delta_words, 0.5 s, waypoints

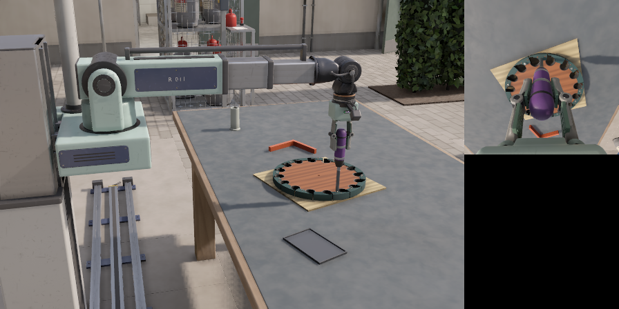R 324 540 1453, 0 100 0, -98 0 -22, 32. Base. Camera 728, 0 37 93, 100 1 0

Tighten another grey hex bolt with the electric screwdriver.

R down 5 close 10 B500500500
